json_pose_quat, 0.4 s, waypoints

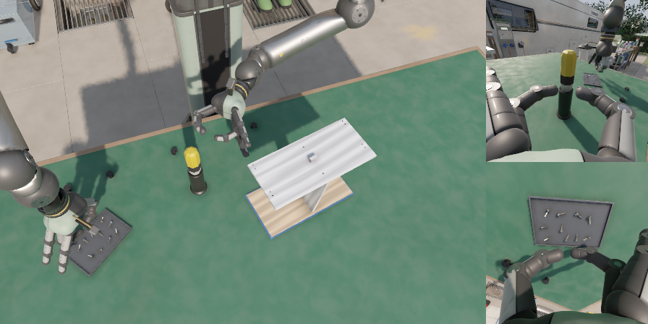R 489 -494 822, 0 0 -100, 71 -71 0, 9, tips 0 -14 129, 23 102 129, 0 12 131, -23 103 129. L 389 -144 914, 71 -71 -1, -71 -71 0, 24, tips 0 22 130, 23 -102 130, 0 -20 132, -23 -100 131. Base. Camera 863 -233 1634, -46 18 -87, 33 94 2
{"right": {"position": [0.489, -0.494, 0.822], "rotation": [0.000, -0.924, -0.383, -0.002], "gripper": 0.009, "thumb": [0.000, -0.014, 0.129], "index": [0.023, 0.102, 0.129], "middle": [0.000, 0.012, 0.131], "ring": [-0.023, 0.103, 0.129]}, "left": {"position": [0.389, -0.144, 0.914], "rotation": [0.271, 0.656, -0.271, 0.651], "gripper": 0.024, "thumb": [0.000, 0.022, 0.130], "index": [0.023, -0.102, 0.130], "middle": [0.000, -0.020, 0.132], "ring": [-0.023, -0.100, 0.131]}, "base": [0.000, 0.000, 0.000]}

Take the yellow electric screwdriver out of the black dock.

{"right": {"thumb": [0.000, -0.015, 0.128]}, "left": {"gripper": 0.124, "thumb": [0.000, 0.074, 0.145], "index": [0.023, -0.074, 0.146], "middle": [0.000, -0.070, 0.147], "ring": [-0.023, -0.078, 0.145]}}
